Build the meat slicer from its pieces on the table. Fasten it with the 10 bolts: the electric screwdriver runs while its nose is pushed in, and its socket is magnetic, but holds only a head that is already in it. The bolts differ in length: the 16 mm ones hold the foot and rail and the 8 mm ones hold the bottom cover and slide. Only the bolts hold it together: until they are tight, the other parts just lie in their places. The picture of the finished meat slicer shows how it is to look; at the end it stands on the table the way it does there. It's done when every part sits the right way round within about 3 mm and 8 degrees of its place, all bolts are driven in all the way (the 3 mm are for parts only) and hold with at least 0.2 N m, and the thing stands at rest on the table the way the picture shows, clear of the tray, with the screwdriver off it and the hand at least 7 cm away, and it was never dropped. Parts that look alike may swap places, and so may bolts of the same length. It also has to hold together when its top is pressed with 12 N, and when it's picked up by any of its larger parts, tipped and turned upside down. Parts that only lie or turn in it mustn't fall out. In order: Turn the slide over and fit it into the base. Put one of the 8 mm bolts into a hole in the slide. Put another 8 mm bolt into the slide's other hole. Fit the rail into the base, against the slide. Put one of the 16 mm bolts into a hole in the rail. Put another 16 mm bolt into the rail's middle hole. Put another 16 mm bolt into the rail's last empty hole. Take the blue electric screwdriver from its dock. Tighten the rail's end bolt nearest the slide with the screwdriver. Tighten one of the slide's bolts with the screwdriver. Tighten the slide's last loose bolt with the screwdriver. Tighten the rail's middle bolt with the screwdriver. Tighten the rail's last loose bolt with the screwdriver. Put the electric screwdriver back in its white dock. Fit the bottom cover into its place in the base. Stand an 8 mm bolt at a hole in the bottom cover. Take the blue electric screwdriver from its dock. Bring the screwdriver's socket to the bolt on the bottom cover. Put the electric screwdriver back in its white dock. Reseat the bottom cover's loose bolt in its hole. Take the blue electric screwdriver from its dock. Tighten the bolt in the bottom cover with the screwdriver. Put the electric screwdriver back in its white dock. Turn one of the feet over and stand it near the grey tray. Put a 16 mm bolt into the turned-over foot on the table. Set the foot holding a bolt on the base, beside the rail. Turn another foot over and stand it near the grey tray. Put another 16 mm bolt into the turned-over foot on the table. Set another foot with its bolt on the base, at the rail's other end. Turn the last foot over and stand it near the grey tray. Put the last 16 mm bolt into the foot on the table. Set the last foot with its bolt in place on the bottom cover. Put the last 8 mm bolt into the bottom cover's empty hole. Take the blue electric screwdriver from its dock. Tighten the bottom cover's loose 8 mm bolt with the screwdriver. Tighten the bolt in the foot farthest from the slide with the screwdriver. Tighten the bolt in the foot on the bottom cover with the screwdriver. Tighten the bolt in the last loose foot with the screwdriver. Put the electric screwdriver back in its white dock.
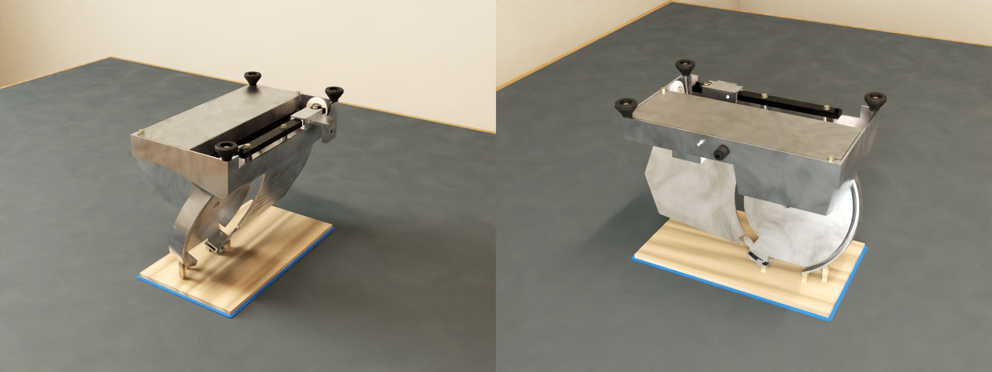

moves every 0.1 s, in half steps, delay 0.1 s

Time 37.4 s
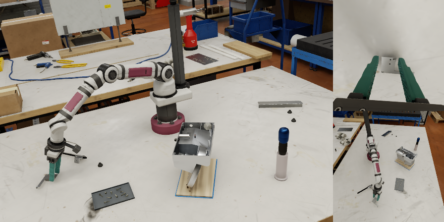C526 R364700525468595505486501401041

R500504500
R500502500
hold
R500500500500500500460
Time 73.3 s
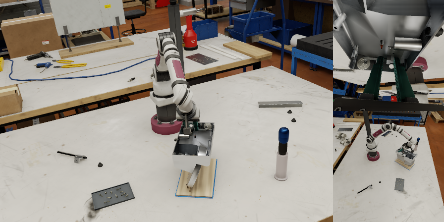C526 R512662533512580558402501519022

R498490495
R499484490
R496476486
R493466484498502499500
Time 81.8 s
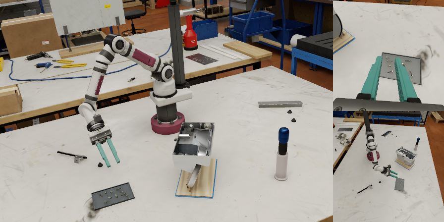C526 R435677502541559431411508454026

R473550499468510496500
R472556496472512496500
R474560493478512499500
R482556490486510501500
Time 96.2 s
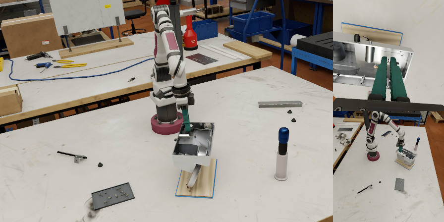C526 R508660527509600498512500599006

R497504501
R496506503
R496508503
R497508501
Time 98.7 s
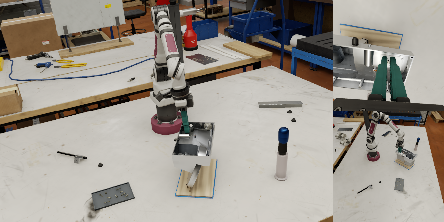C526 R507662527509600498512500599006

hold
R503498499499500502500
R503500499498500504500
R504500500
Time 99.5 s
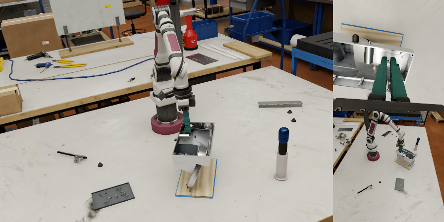C526 R508662527507600497512502599006

hold
R500502500
hold
hold
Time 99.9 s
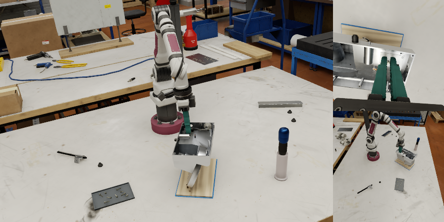C526 R508663527507600497512502599006

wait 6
R501502498
hold
R502502501
R500504500
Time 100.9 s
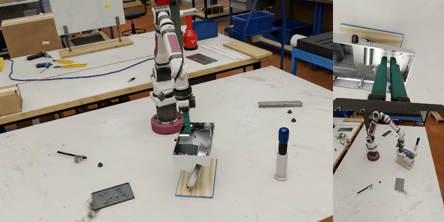C526 R508663527507600497512502599006

hold
hold
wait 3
R501502498499500502515
R501502498499500502513
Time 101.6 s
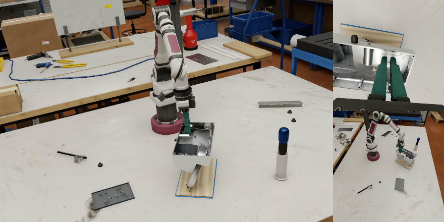C526 R508663527507600497512502599006

R501500498500500500500
hold
R500500500
hold
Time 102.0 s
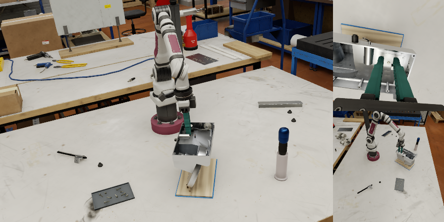C526 R508663527506600497512502599019

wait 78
R500498500
R500494500
R500490500
R499484502
R499478502
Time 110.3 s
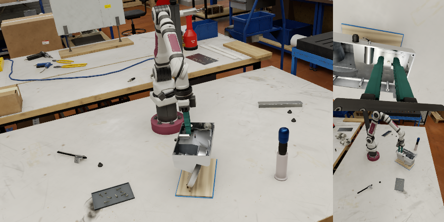C526 R508662527507600497512502599019

R496472495
R493466487497500501500
R485460473491498504500
R474460456486496508500
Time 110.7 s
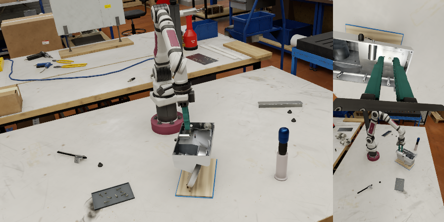C526 R507655525506600495511504599019

R460464439482496513500
R447472427480496516500
R434482425480494519500
R426494432483492523507
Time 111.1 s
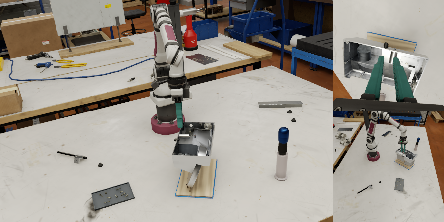C526 R497648511497598482507518598019

R419512444488492525500
R414528453493490528500
R416544465498490529500
R417554477503488527500
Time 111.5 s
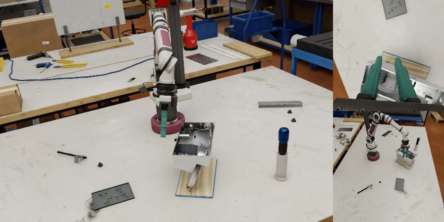C526 R482651501483596476498524597026

R419562485507488524500
R422568489510488524500
R426572493511486522500
R427572496512484520500
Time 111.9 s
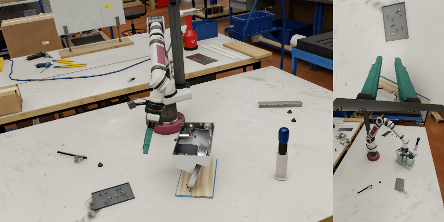C526 R465664497469593479485517597026

R431574496513482518500
R432576494511482517500
R438572493509484516500
R448568492507486513500
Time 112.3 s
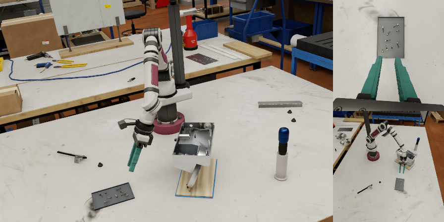C526 R449680496459590483472506596026

R461562492504488509500
R473556494502492505500
R486542497
R495528497
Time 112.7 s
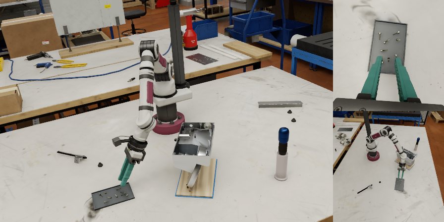C526 R440694494455587483463499593026

R498514499
R500506500
hold
hold
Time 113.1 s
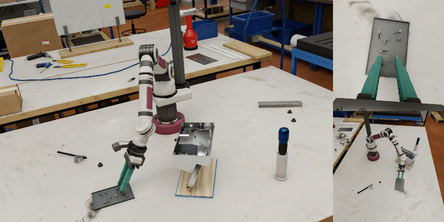C526 R439697494454587482463500593026

hold
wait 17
R498502499500498500484
R496506500500496500500
R493510501500494500500
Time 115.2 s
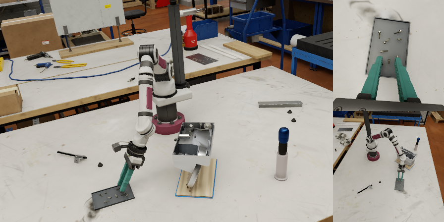C526 R439697494455587482462500593022

R492512498500494500500
R492516498500496500500
R494514499
R496512498500498500500
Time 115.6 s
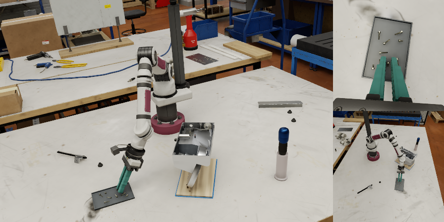C526 R437701493455587480459499591010

R498508499
R500504500
R500502500
hold
R500502500500500500490
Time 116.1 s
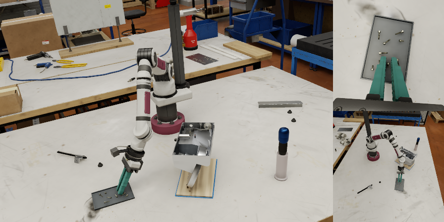C526 R437702493455587480458499591010

hold
hold
hold
hold
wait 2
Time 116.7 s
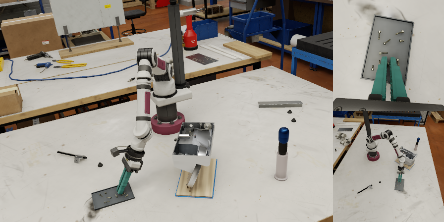C526 R437702493455587480458500591006

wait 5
R499500502
R499496502
R500488500
R500478500500502500500
R499472506498508499500
